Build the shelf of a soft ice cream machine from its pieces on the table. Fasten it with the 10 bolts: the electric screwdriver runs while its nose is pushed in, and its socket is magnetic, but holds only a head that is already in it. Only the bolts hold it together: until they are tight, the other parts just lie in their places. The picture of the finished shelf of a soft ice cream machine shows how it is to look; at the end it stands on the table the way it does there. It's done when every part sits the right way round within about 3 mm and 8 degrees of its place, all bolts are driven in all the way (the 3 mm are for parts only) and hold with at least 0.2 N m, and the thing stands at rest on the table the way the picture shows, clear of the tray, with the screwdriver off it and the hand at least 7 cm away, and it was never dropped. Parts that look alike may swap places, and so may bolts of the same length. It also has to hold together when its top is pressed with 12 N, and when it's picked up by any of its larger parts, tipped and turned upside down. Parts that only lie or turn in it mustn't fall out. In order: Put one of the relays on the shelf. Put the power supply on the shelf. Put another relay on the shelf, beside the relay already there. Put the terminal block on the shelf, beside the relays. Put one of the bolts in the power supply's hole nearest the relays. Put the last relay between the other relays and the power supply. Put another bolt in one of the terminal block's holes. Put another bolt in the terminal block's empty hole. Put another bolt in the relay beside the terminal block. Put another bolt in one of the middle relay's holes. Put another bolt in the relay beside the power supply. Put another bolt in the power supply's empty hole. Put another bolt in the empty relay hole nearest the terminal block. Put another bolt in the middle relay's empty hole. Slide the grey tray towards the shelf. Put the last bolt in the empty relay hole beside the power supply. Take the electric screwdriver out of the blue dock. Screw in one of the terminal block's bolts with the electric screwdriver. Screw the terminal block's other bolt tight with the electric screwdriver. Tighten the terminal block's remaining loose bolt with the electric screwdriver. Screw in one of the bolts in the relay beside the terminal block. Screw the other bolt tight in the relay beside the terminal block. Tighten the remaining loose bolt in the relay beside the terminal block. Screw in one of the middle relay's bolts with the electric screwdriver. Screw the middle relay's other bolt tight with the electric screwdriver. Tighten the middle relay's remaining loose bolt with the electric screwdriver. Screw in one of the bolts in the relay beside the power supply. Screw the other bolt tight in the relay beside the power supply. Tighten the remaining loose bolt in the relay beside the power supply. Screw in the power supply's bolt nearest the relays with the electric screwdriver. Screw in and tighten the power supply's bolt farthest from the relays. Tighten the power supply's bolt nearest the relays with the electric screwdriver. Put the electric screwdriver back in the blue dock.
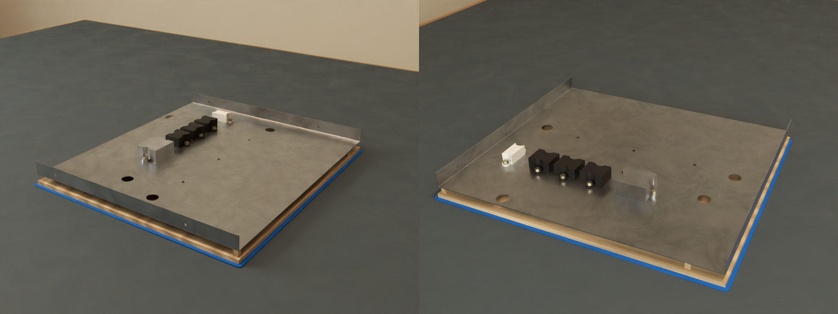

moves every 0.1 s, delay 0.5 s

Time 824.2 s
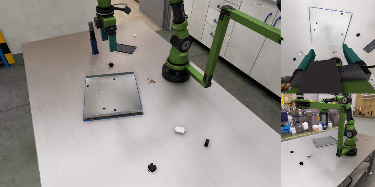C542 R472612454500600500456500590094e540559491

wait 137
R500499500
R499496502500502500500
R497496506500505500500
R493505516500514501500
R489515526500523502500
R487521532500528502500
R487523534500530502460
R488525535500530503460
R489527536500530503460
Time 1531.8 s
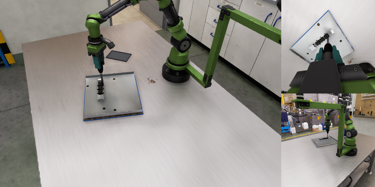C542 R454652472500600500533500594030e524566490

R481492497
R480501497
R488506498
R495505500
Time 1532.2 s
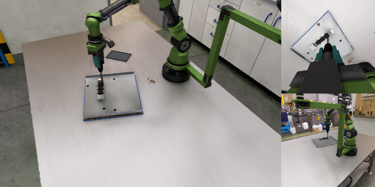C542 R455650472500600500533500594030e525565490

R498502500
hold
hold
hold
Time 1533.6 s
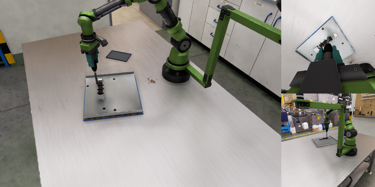C542 R447649471500600500533500594030e519569488

R501509500
hold
R500506500
hold
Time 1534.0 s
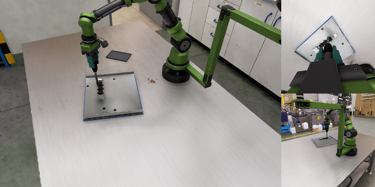C542 R448650471500600500533500594030e519569488

hold
hold
hold
hold
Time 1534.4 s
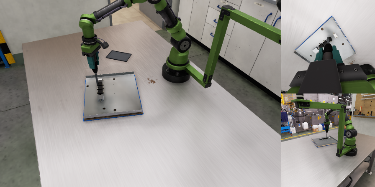C542 R448652471500600500533500594030e519569488

hold
R500505500
hold
hold
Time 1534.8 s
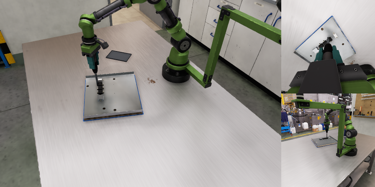C542 R448652471500600500533500594030e519569488

R501505500
hold
hold
hold
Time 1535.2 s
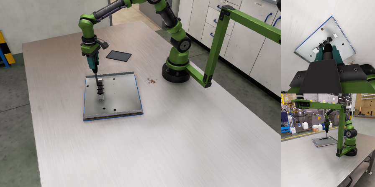C542 R448652471500600500533500594030e519569488

hold
hold
hold
hold
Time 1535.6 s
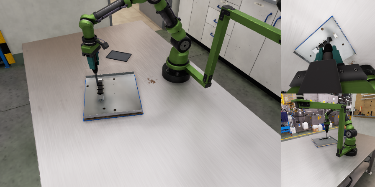C542 R448652471500600500532500595030e519569488

hold
R500501500
R500496500
R501491499
R501485498
R501484490
R502492480
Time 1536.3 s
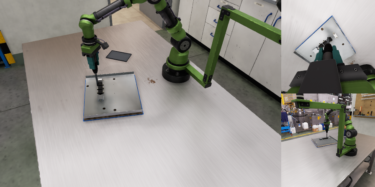C542 R448652471500600500533500594030e519569488

R503501479
R502506487
R501506495
hold
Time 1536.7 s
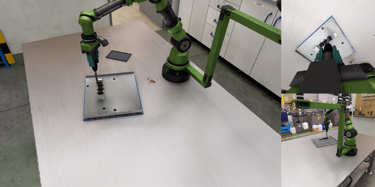C542 R448647470500600500533500594030e520568488

hold
hold
hold
hold
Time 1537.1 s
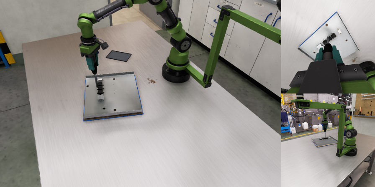C542 R449648463500600500533500594030e520569486

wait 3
R500500500
R499503499
R499505499
R500502498
R501501499
R502501499
R503501500
